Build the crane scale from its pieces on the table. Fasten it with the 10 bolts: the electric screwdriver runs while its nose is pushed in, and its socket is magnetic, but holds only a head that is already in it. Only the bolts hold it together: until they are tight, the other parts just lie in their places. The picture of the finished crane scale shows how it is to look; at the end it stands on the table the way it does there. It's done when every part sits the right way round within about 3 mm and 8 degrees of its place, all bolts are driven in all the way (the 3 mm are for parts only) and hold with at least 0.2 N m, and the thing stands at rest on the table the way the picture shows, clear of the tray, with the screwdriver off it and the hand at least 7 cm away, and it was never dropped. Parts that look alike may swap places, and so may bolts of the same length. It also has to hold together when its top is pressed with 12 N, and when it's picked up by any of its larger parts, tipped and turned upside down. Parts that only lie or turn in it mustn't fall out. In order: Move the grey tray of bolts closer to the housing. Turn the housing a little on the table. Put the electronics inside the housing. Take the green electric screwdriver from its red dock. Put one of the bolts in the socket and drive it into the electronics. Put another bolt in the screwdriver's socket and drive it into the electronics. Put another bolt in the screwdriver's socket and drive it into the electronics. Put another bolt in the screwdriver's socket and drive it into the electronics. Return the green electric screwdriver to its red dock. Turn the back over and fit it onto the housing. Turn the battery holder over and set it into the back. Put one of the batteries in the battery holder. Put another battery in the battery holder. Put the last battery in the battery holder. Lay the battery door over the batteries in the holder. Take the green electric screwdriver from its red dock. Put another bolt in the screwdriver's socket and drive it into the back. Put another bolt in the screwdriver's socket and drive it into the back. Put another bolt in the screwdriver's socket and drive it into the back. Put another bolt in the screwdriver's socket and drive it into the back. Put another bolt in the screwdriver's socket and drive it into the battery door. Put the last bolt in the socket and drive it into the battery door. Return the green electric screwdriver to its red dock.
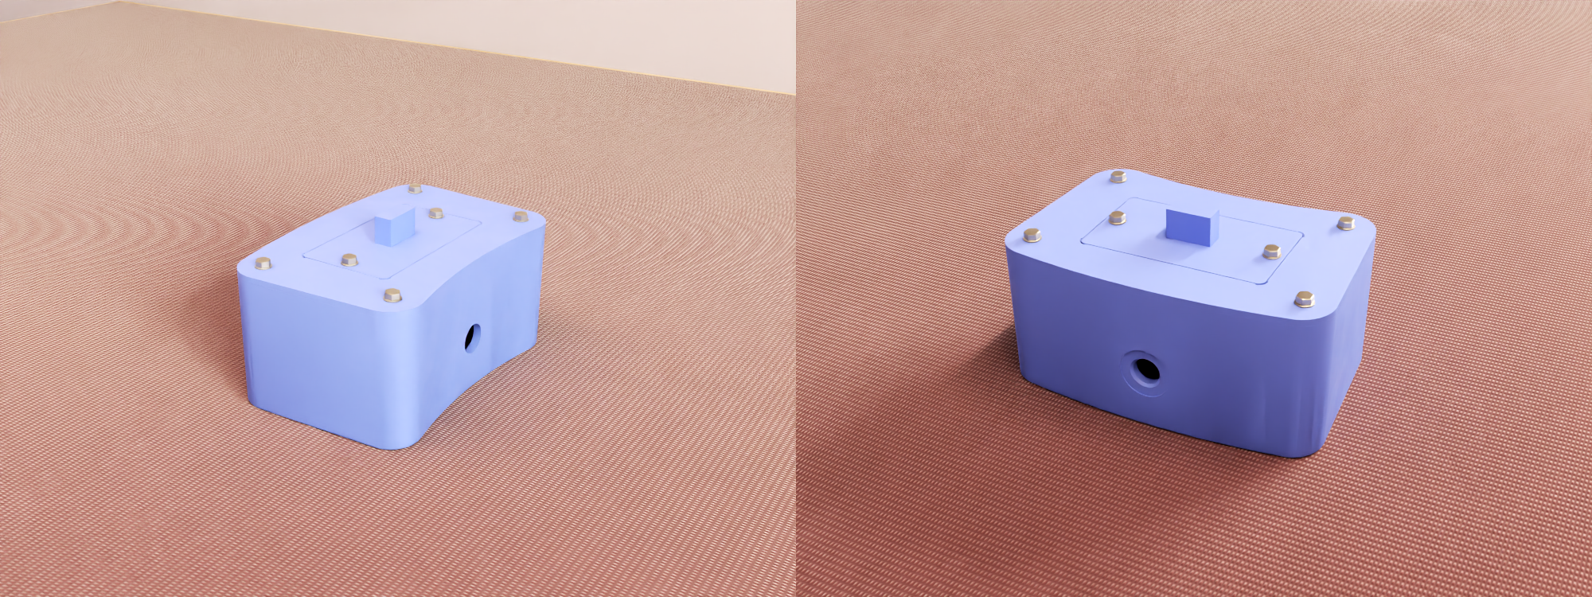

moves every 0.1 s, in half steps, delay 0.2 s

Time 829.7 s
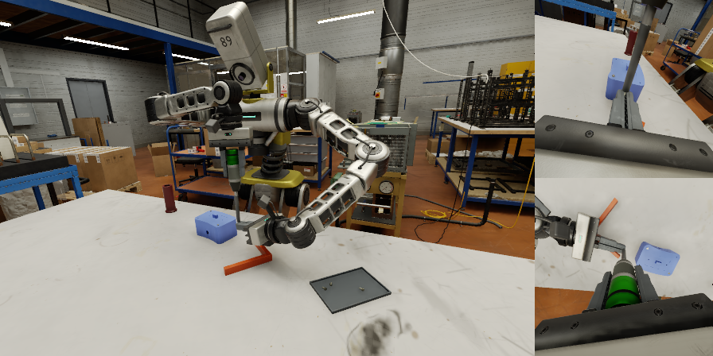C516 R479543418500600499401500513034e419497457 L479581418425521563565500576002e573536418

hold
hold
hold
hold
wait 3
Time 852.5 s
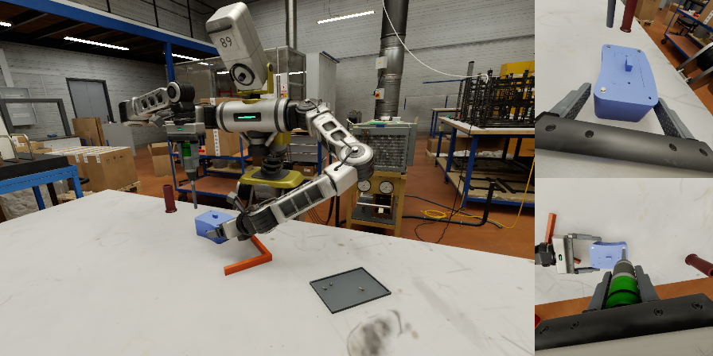C516 R442540440500600499409500541034e384499481 L464591433437543565572499570100e562536413

L507494495
L516486487
L525478477
L533472465500498500500
L533470455498494499460
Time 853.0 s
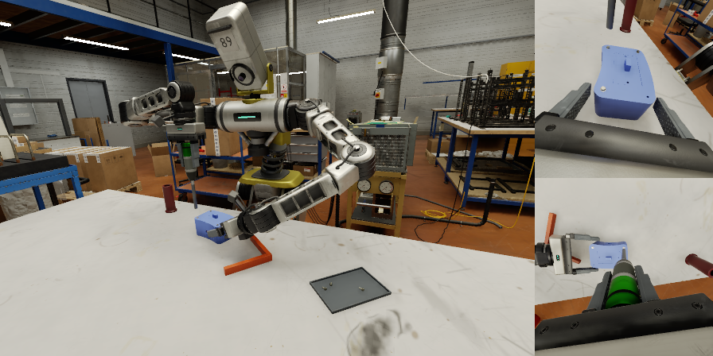C516 R442540440500600499409500541034e384499481 L466588431437543565572499570100e565534413

L529474441498480493460
L523480430495466488460
L519486419493454484460
L517492409490446481467e536454507
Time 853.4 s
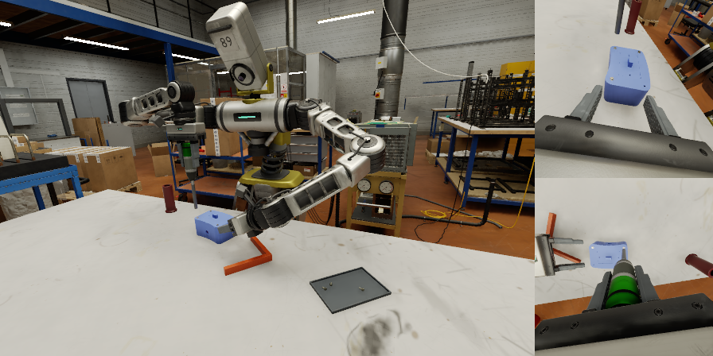C516 R442540440500600499409500541034e384499481 L473583420432546557564498577057e572529414

L518494405490442478500
L521494405490442478500
L524496404494442479500
L525494406498442477500
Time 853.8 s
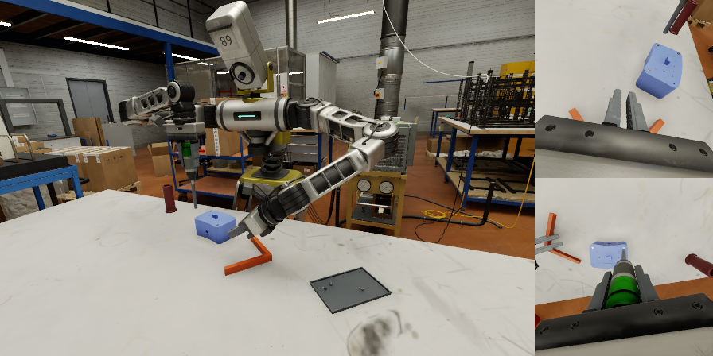C516 R442540440499600499409500541034e384498481 L476581401424560525529497596010e579519416

L525496409502442476500
L525496409504440477500
L530496412507440477500
L536494420507440477500e472456487
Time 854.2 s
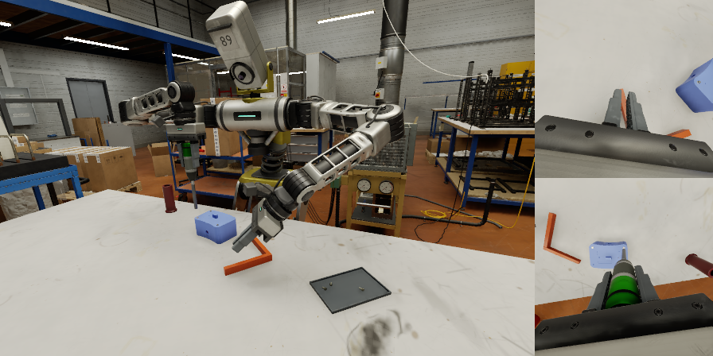C516 R442540440499600499409500541034e384498481 L482580381431572493486497599010e577508413

L543498431508440478500e481476492
L551502443510440479500e488494495
L561504460514440480500
L569508477519440484500
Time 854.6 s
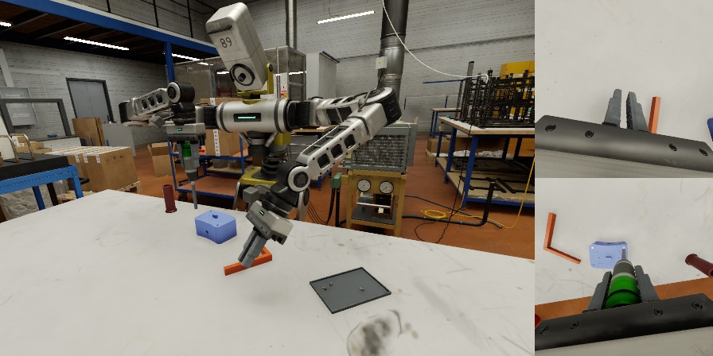C516 R442540440500600499409500541034e384499481 L490579365452583471445498584010e573502411

L577508492519440487500
L587512506520440486500
L590514511522442487500
L589514513522442490500
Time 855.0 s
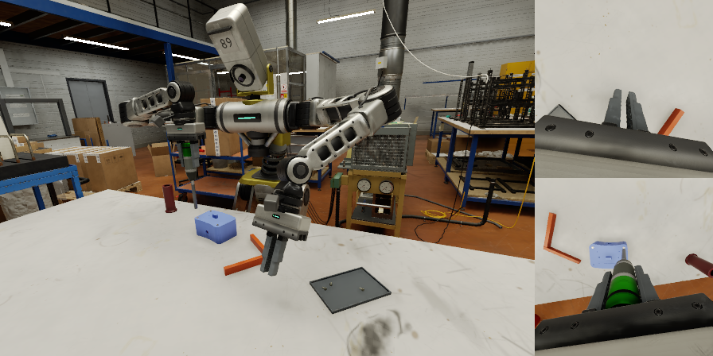C516 R442540440500600499409500541034e384499481 L505581361477591467415497552010e575501413

L591514514521440494500
L589512516523442498500
L588512514524442499500
L586512516524442502500
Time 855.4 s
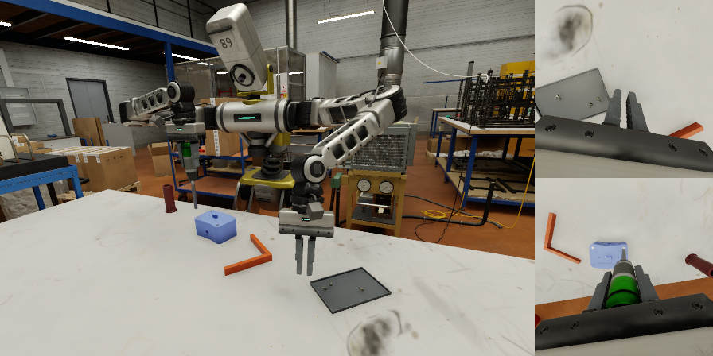C516 R442540440500600499409500541034e384499481 L525584363495597476401498510010e582502416

L584514516523444504500
L581516516521446503500
L562522513517456501500
L542530509513470500500
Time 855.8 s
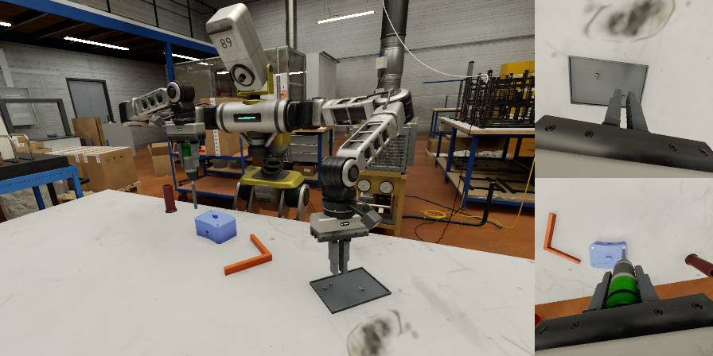C516 R442540440500600499409500541034e384499481 L543586366500600492405497468010e588504421

L522530505507484501500
L507522501
L500512500
hold
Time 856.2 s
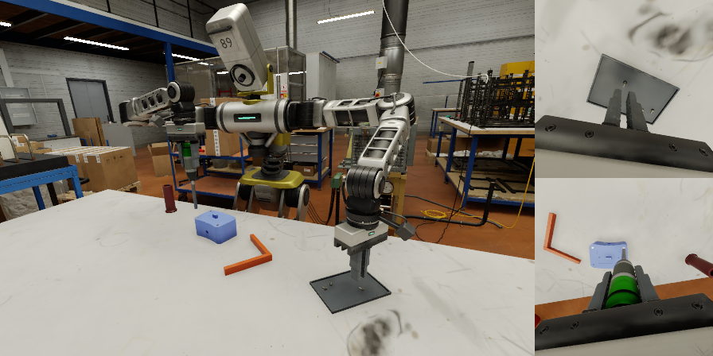C516 R442540440500600499409500541034e384499481 L551592368500600500414500450010e589506421

hold
hold
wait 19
L500502500500502500500
L499506502500506500500
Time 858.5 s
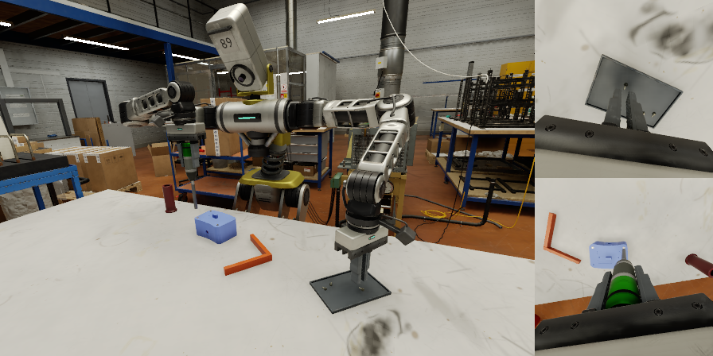C516 R442540440500600499409500541034e384499481 L551593368500600500413500450010e588506421

L499512502500508500500
L499516502500510500500
L500518500500508500500
L500516500
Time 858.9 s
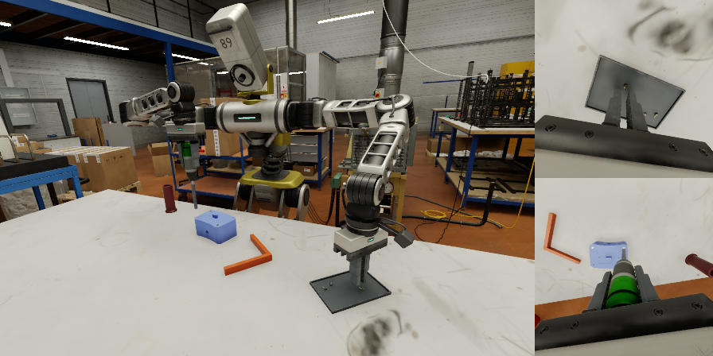C516 R442540440500600499409500541034e384499481 L550595368500600500411500455010e588507420

L500512500500502500500
L500508500
hold
L500504500500500500490
